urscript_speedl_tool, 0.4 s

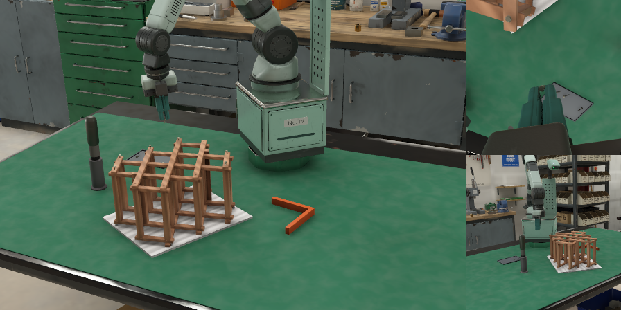R -223 671 1869, 5 99 9, -97 7 -24, 6. Camera 896, -1 40 92, 100 3 0

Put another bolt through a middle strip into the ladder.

speedl(in_tool([0.161, -0.112, -0.008, 0.09, 0.62, -0.24]), a=5)
rq_move(255)
